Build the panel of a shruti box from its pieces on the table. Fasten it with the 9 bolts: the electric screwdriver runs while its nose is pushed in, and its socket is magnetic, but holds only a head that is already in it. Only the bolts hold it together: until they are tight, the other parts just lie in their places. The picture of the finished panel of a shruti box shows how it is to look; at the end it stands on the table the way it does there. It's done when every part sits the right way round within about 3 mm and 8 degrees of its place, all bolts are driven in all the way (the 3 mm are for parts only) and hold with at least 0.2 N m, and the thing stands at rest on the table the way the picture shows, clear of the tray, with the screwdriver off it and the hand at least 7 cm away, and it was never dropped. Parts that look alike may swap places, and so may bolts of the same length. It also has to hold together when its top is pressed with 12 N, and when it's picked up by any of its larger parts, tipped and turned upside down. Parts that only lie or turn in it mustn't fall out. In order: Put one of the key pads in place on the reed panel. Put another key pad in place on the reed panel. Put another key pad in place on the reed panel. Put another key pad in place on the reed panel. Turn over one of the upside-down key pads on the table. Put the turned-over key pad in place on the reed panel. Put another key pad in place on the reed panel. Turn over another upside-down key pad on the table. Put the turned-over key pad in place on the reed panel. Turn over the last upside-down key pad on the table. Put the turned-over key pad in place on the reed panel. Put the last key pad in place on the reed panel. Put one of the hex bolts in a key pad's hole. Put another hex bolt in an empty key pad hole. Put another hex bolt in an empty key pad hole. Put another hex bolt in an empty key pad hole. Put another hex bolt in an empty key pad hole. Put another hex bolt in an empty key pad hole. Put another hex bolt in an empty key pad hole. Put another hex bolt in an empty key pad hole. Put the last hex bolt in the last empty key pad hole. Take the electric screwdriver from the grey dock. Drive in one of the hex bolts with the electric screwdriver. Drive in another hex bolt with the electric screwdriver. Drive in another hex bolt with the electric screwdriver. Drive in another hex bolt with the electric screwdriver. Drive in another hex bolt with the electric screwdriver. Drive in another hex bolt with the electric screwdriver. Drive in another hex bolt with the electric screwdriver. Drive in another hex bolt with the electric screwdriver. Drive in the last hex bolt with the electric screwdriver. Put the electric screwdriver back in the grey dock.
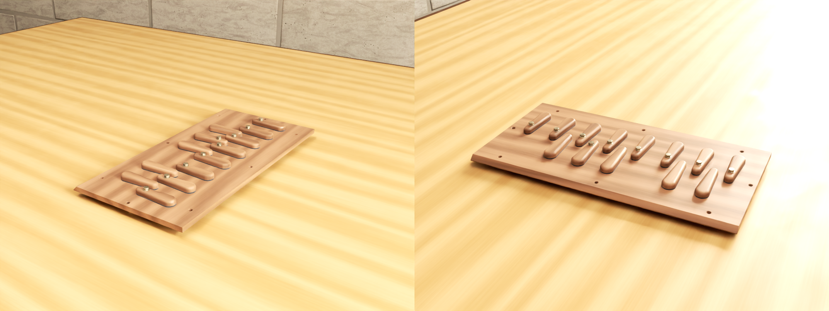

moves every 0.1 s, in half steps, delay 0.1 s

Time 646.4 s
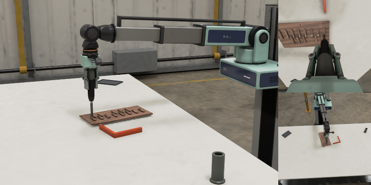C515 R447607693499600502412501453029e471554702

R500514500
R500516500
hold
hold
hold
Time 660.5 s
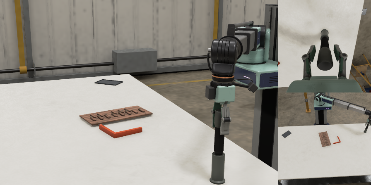C515 R559601548497600501517502401057e569547571

R501402498
R500408500
R500424500
R500444500
R500468500
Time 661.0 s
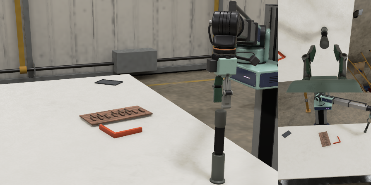C515 R559582548497600501517502401057e569531571

hold
R500494500
hold
hold
hold
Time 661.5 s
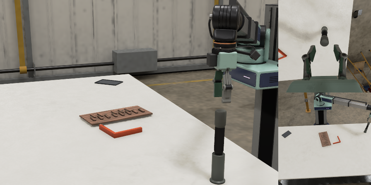C515 R559580548497600501517502401057e569529571

hold
hold
hold
hold
hold
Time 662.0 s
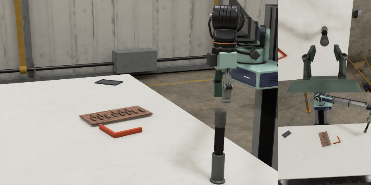C515 R559580548497600501517502401057e569529571

hold
hold
hold
hold
hold
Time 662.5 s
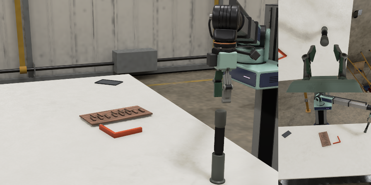C515 R559580548497600501517502401057e569529571

done
